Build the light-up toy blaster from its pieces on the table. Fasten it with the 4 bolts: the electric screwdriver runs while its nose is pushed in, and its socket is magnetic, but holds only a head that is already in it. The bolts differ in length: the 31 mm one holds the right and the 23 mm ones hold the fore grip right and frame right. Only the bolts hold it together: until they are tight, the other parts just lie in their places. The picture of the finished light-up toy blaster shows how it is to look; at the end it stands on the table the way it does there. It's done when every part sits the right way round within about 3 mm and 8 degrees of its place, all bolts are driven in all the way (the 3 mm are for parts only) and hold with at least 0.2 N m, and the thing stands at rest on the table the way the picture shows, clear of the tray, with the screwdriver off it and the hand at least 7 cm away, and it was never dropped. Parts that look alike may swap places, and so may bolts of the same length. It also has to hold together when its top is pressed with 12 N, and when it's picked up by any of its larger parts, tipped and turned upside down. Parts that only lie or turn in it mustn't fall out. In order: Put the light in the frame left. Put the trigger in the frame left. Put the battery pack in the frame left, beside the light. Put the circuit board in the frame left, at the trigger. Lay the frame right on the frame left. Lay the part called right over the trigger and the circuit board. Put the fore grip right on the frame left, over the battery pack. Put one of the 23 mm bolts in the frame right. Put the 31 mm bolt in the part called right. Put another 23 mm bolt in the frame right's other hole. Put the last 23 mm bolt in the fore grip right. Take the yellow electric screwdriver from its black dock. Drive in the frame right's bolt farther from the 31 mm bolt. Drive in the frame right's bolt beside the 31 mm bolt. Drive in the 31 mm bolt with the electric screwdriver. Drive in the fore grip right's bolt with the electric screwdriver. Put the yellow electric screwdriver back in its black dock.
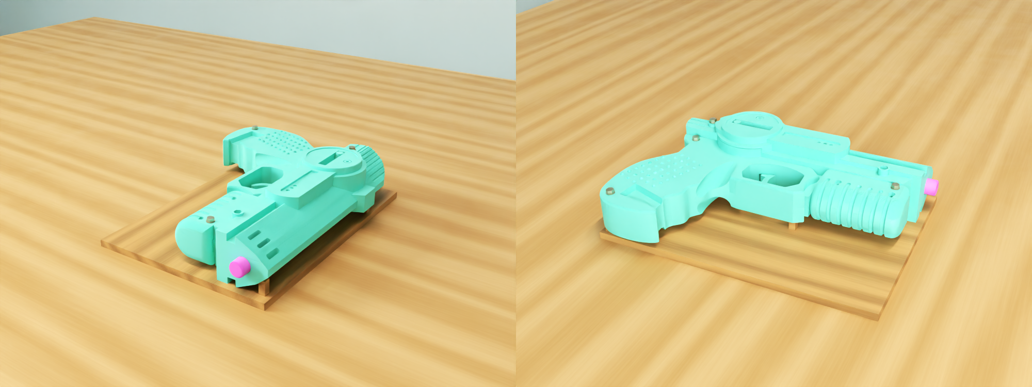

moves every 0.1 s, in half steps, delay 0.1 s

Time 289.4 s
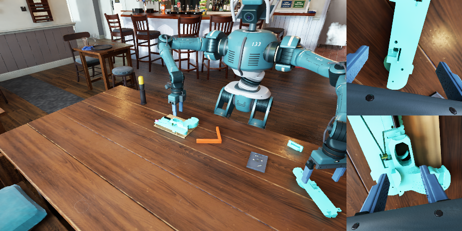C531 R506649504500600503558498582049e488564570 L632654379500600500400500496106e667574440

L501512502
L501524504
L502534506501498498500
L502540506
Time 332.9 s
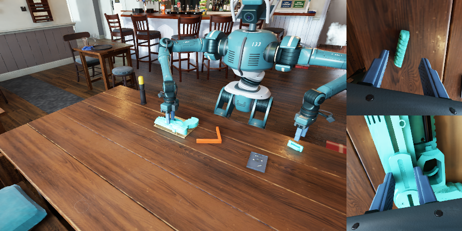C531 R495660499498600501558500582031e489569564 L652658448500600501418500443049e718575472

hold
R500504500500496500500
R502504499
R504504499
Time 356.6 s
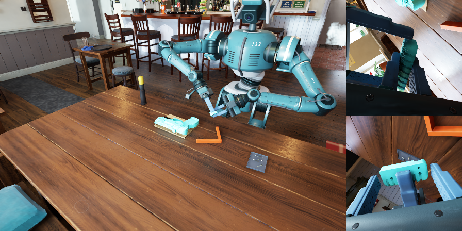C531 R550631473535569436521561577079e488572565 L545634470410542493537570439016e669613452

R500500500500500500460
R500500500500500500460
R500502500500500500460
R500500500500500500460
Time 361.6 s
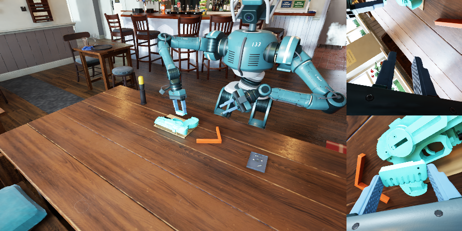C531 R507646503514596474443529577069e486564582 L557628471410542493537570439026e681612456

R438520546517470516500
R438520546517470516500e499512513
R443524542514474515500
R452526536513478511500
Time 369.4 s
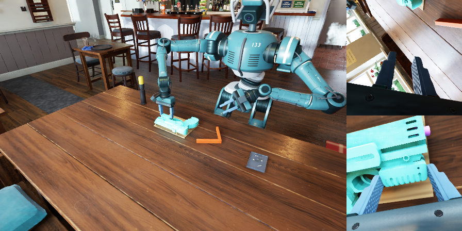C531 R488661517501600493418505557069e486572585 L557628471410542493537570439026e681613455

hold
R500504500
R500508500
hold
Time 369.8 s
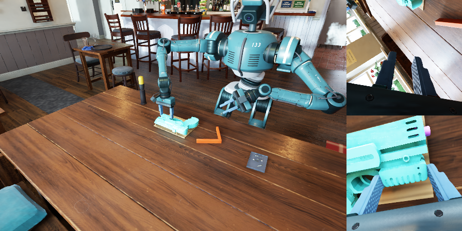C531 R488661517501600493418505557069e486572585 L557628471409542493537570439026e681613455

R500506500
R500504500
R500506500
R500506500
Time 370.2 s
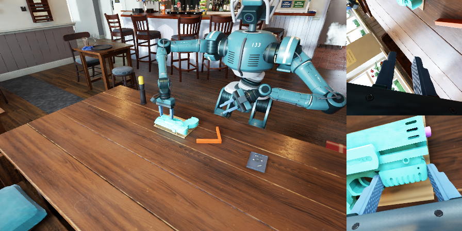C531 R488663517501600493418505557069e486573584 L557628471410542493537570439026e681613455

R500504500
R501506502
R501508502
R501510502
R500500500
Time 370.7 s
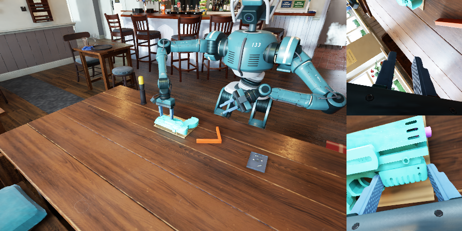C531 R488663517502600493418506557069e486573584 L557628471409542493537570439026e681613455

hold
hold
hold
hold
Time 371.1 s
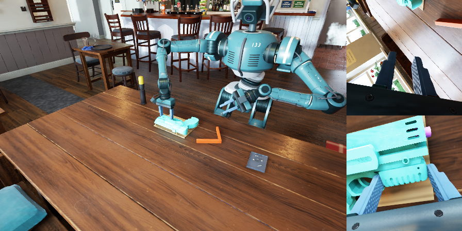C531 R487663517501600493418505557069e486573584 L557628471410542493537570439026e681613455

hold
R500502500500500500514
R500502500501500502508
hold
R502502499
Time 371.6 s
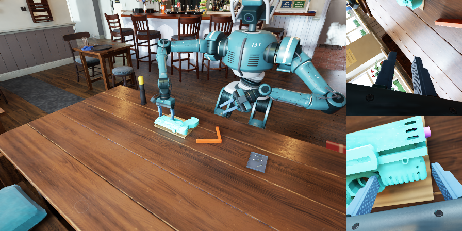C531 R488663517501600493418505557078e486573584 L557628471410542493537570439026e681613455

hold
R499498502
R499494502
R499478502
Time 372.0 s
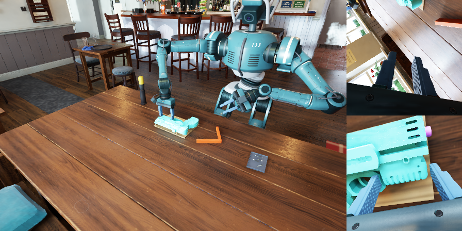C531 R488662517501600493418504557077e486573584 L557628471410542493537570439026e681613455

R499460502
R499446502
R499442502
R498452501
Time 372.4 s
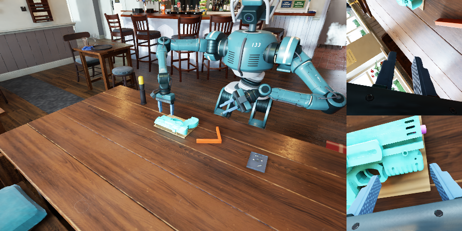C531 R487652517500600493418504557077e486569588 L557628471410542493537570439026e681613455

R498466501
R501482502
hold
R500500500
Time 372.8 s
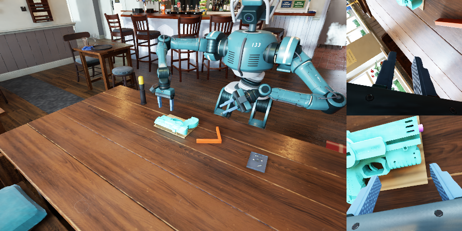C531 R487647518500600493418504557077e486568590 L557628471410542493537570439026e681613455

hold
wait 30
L501502498499500498540
L504504493499500496540
L508508483499502490540
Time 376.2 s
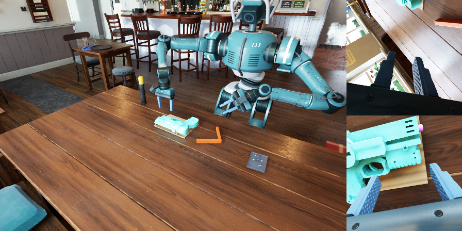C531 R487647517500600494418504557077e486568589 L558628471410543493538569438033e681613455

L515514473497502482540
L521518461497502474540
L527524453496504468540
L531526446495506466536
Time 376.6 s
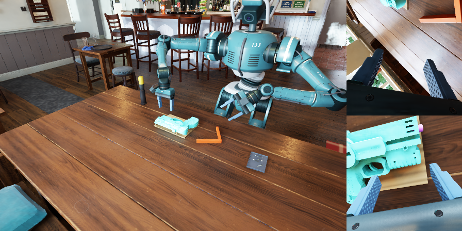C531 R487647517500600494418504557077e486568589 L561632465417555493546562437069e682607452

L533528446497506466500
L533526446496506464500
L533526446496508464500e490466484
L535526445496508464500
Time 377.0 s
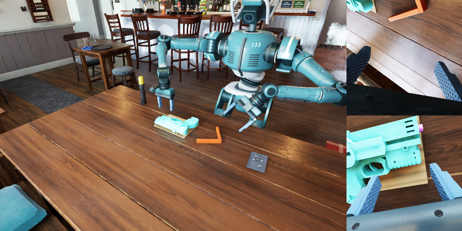C531 R487647517500600494418504557077e486568589 L568638453433574495557547432100e681598449

L535526445497506466500
L534526449499508465500
L533524447499508465500
L535522445498508463500
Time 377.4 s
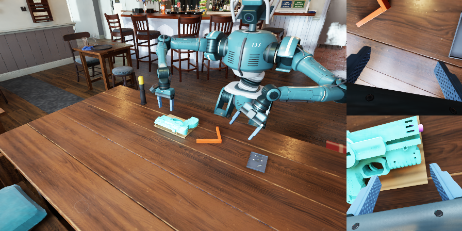C531 R487647517500600494418504557077e486568589 L576644442454589497563530428100e678594446

L535524447498508463500
L535524447499508465500
L535522447499508465500
L534520449501508466500
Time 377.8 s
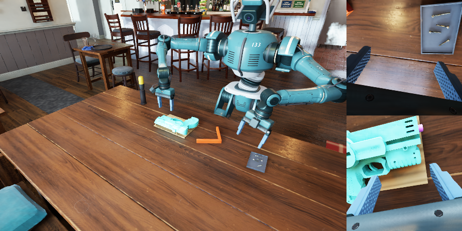C531 R487647517500600494418504557077e486568589 L584649431478598499564513424100e672592444

L530516457500508471500
L524512467500506477500
L517508477500504485500
L508506485500502492500
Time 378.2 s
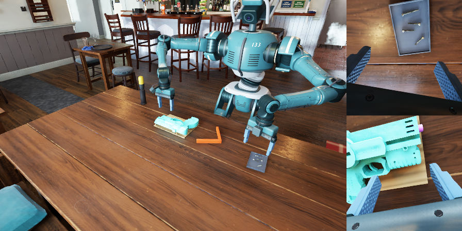C531 R487647517500600494418504557077e486568589 L590652422497600500561502421100e665591442

hold
hold
hold
hold
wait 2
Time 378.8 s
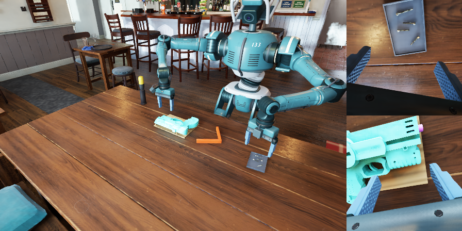C531 R487647517500600494418504557077e486568589 L590653421499600500561500421100e663591442

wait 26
L500500500500500500460
L502502499500502500460
L502506499500506500460
L503512497500514500460
L502516493500520500460
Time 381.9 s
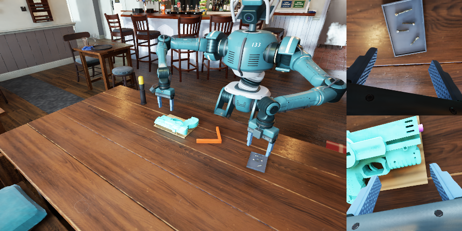C531 R487647517500600494418504557077e486568589 L591654421499600500558500419077e664591442

L504522493500526500460
L506526490500530500460
L508528490500532500467
L508528492500532500500
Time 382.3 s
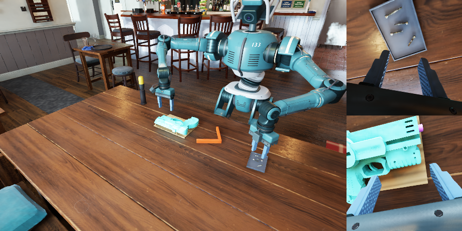C531 R487647517500600494418504557077e486568589 L592659419500600500541500409041e664592442

L506524492500528500500
L506520492500524500500
L503514495500518500500
L501510498500510500500
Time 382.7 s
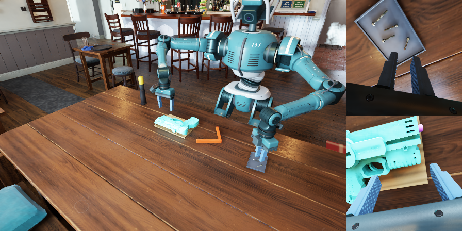C531 R487647517500600494418504557077e486568589 L593663418500600501522501403022e664593443

L501504498500506500500
hold
hold
hold
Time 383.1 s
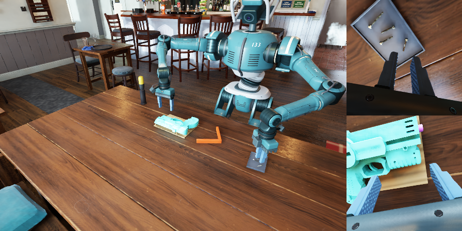C531 R487647517500600494418504557077e486568589 L593664418500600501519501402022e663594443

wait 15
L500502500500500500487
L498508501
L498516501
L498524501
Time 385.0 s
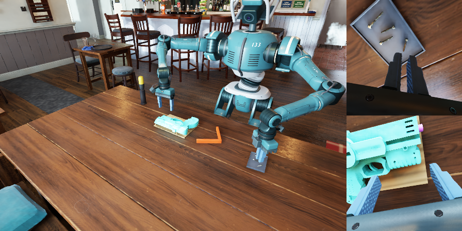C531 R487647517500600494418504557077e486568589 L593665418500600501519501402007e663594443

L500528500
L500528500
L501524502
L498518501
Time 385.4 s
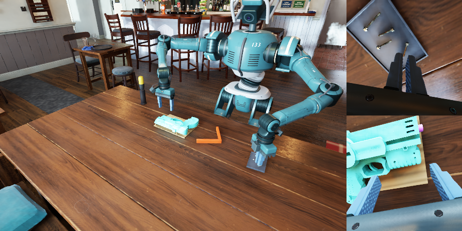C531 R487647517500600494418504557077e486568589 L593671418500600501519501402007e662597444

L500510500498500501500
L500504500
hold
hold
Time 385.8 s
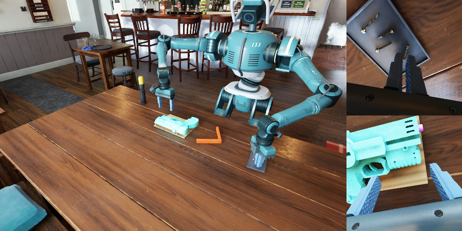C531 R487647517500600494418504557077e486568589 L593673418500600500519500402007e662597444

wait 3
L500502500
L500506500
L500508500
L500508500
L500506500
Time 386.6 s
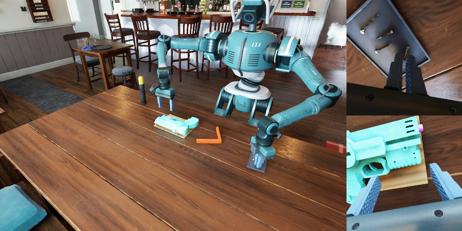C531 R487647517500600494418504557077e486568589 L593674418500600500519500402007e662598444

L500506500
L500504500
L500506500
L500506500
L500500500
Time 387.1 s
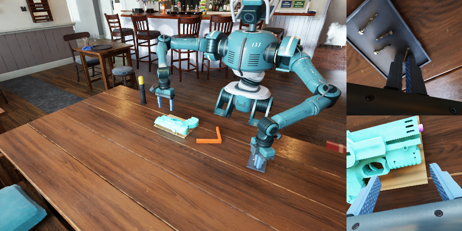C531 R487647518500600493418504557077e486568589 L593675418499600500519500402007e661598444

hold
hold
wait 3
L500500500500500500493
hold
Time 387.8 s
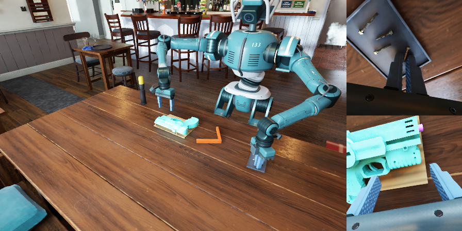C531 R487647517500600494418504557077e486568589 L593675418500600500519500402007e661598444

hold
hold
hold
hold
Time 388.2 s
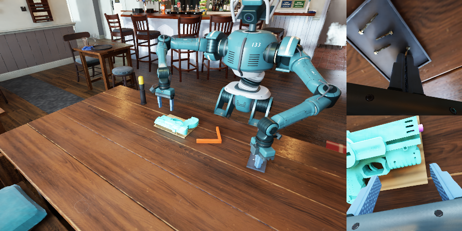C531 R487647517500600494418504557077e486568589 L593675418500600500519500402001e661598444

hold
hold
hold
hold
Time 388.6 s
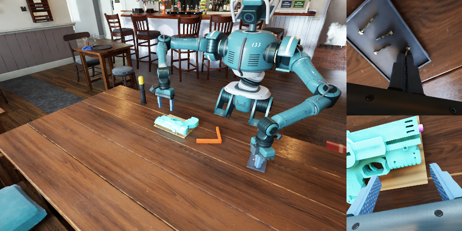C531 R487647517500600494418504557077e486568589 L593675418500600500519500402001e661598444

L500500500500500500514
L500500500500500500507
hold
hold
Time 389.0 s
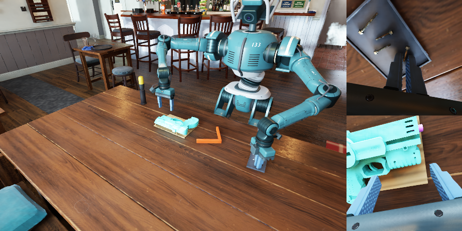C531 R487647517500600494418504557077e486568589 L593675418500600500519500402007e661598444

L502498499
L502494499
L500486500
L500476500
L500468500502500499515
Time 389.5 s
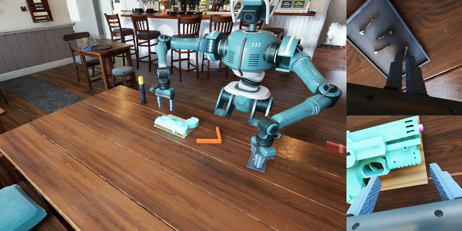C531 R487647517500600494418504557077e486568589 L593673418500600500519500402007e662598444

L500464500
L500466500500502500500
L500474500
L499482498
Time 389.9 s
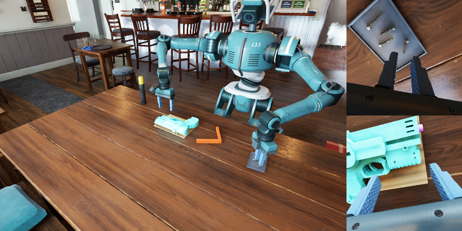C531 R487647517500600494418504557077e486568589 L593667418500600500518500402022e663595443

hold
hold
hold
hold
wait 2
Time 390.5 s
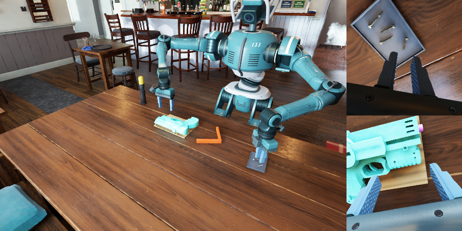C531 R487647517500600494418504557077e486568589 L593664418500600500518500402022e663594443

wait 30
L500500500500500500487
L500506500500498500500
L500512500
L502520501500498500500
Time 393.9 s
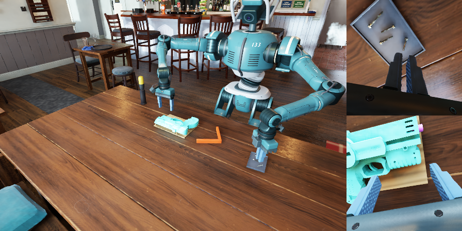C531 R487647517500600494418504557077e486568589 L593665418500600500519500402009e663594443

L502524499500496500500
L500528500
L500528500500498500500
L501522502
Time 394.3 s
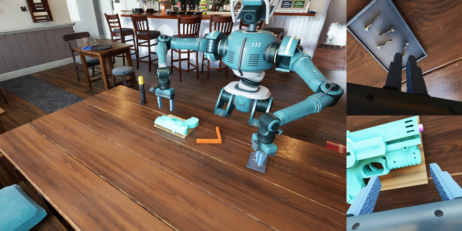C531 R487647517500600494418504557077e486568589 L593670418500600501521501402009e663596443

L500512500
L500506500
hold
hold
